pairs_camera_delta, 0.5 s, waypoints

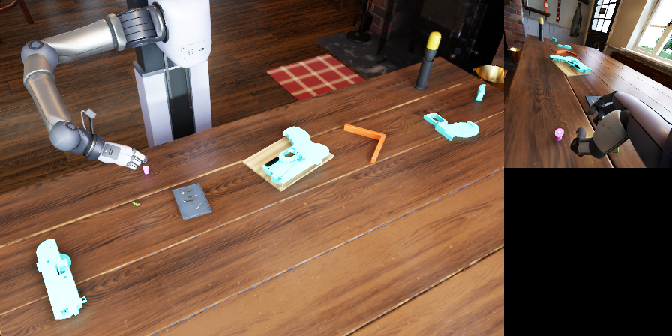R -315 -20 1225, 23 29 93, 94 18 -29, 16, tips 14 20 91, 14 60 91, 5 37 62, -9 34 55. Base. Camera 884, 1 -74 -67

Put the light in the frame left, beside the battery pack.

position x=-23 y=+37 z=+10 rotation rx=+6.3 ry=+5.6 rz=+6.1 grip=+1 thumb thumb_x=+0 thumb_y=-1 thumb_z=+0 index index_x=+0 index_y=+0 index_z=+0 middle middle_x=+0 middle_y=+0 middle_z=-1 ring ring_x=+0 ring_y=+0 ring_z=-1 | base forward=+0 left=+0 turn_left=+0.0
